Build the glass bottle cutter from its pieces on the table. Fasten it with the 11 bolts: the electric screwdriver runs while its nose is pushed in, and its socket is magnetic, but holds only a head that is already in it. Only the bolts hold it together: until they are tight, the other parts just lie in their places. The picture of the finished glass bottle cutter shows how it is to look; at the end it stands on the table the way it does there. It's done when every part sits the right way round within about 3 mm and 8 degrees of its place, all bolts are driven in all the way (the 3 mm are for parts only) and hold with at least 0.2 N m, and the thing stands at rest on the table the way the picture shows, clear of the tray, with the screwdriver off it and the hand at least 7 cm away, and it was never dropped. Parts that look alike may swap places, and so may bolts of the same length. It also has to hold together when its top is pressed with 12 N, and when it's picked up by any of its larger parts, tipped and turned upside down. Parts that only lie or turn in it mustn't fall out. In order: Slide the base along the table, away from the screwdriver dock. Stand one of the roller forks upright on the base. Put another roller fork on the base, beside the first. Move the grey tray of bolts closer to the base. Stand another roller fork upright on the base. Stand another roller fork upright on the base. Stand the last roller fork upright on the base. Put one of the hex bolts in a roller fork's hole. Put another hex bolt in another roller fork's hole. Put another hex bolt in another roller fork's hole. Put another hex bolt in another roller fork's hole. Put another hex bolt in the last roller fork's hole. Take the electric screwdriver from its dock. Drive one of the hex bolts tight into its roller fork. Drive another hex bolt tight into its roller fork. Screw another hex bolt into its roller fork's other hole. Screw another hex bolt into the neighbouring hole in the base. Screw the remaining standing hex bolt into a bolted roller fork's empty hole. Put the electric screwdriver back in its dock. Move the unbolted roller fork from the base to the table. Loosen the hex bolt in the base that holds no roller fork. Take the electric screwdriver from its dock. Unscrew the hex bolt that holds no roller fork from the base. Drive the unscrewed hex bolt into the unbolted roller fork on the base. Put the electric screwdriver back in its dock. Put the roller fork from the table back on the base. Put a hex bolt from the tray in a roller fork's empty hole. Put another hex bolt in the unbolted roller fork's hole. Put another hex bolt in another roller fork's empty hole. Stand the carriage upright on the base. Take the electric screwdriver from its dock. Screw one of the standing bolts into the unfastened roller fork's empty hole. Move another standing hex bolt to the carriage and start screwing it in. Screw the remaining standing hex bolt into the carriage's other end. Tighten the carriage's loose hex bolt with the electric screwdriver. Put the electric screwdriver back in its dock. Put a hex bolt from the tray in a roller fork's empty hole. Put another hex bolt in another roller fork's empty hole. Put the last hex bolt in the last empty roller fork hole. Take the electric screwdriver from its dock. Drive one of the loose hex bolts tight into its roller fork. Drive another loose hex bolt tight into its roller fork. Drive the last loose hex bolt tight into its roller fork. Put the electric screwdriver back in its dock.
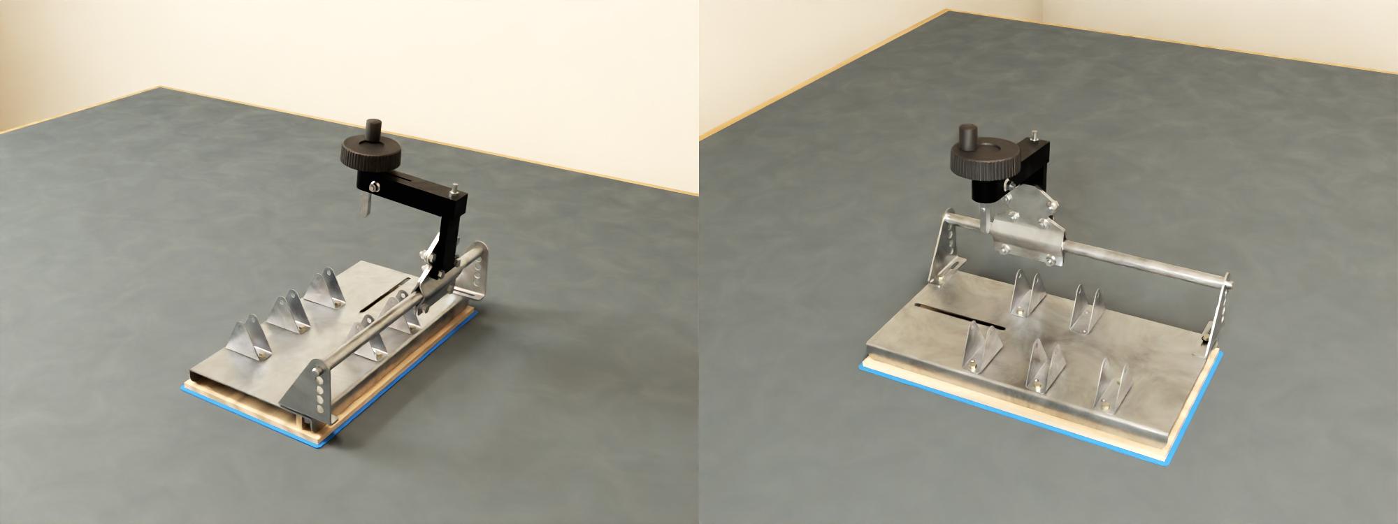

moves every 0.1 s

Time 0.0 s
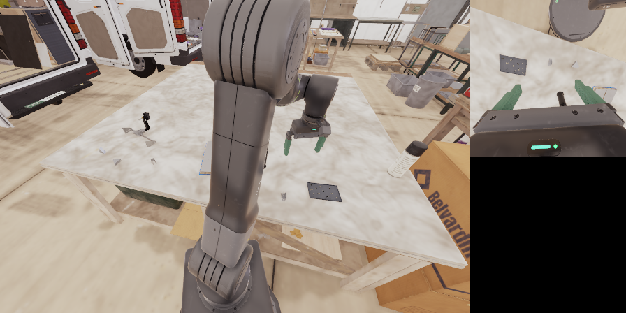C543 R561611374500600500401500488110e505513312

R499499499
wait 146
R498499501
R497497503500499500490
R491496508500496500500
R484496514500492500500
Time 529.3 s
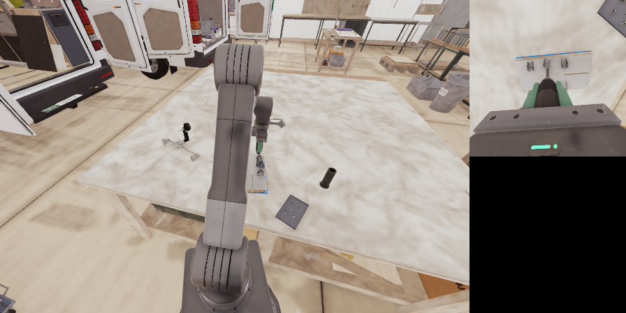C543 R530648420500600500495500400032e502534352

R498500499
R498501499
R499502499
R500504499
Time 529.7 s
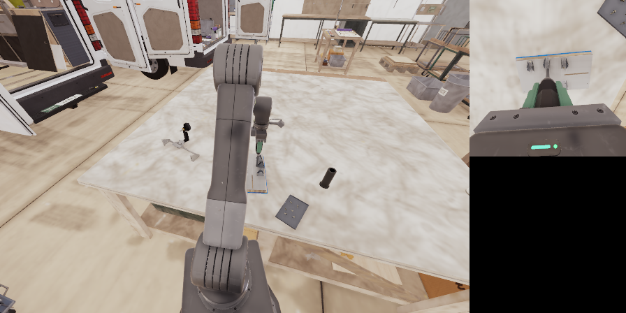C543 R529648421501600500495500400032e501534352

R500505499
R500504499
R500504499
hold
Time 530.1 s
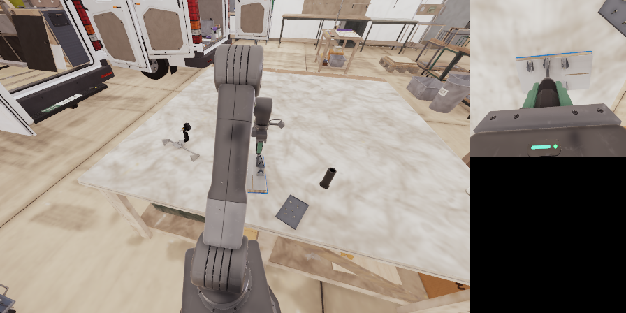C543 R530649421501600500495500400032e502534353

R500502499
hold
hold
hold
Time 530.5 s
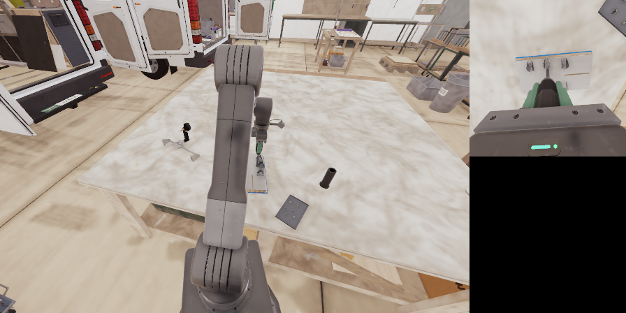C543 R530649421500600500495500400032e502534353

hold
R500501499
R500499498
R500498498
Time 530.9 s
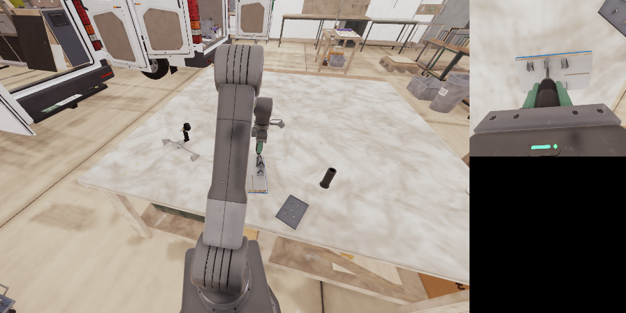C543 R530649421500600500495500400032e502534352

hold
hold
hold
hold
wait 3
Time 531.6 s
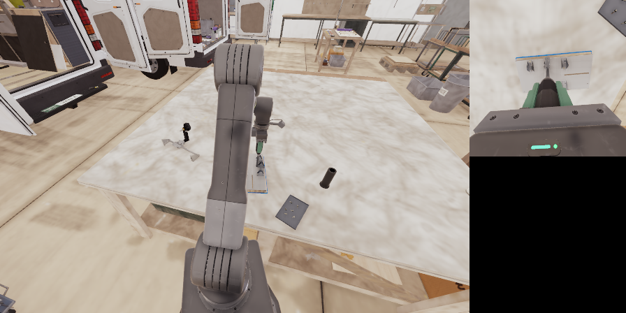C543 R530649420500600500495500400032e502534352

hold
hold
hold
hold
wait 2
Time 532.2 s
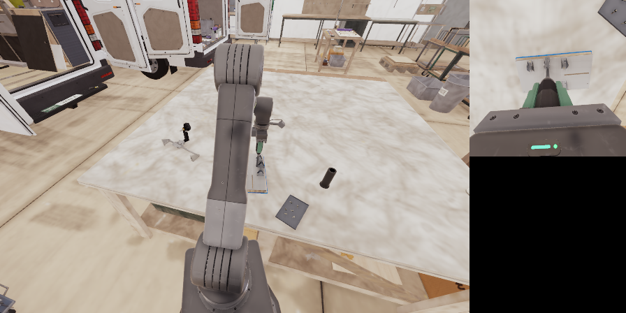C543 R530649420500600500495500400032e502534352

R500501499
R500503498
R500504498
hold
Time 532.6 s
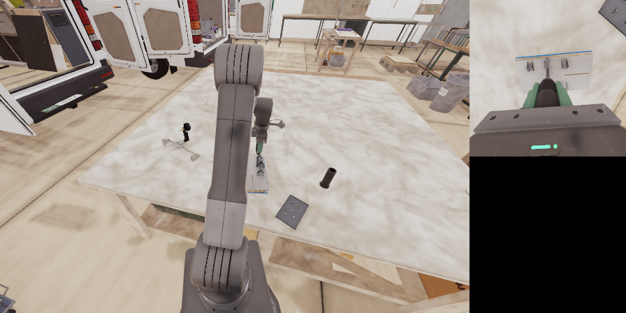C543 R530649420500600500495500400032e502534352

R500503498
hold
R500503498
hold
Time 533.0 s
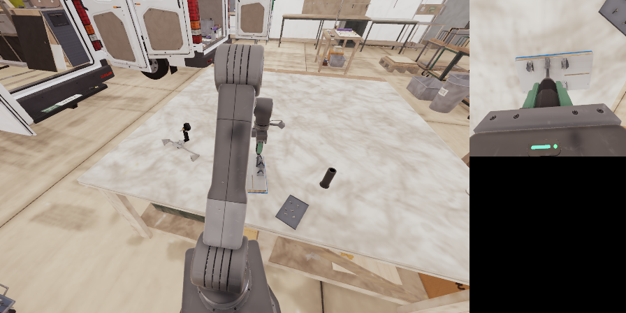C543 R530649420500600500495500400032e502534352

R499502498
hold
R499503499
hold
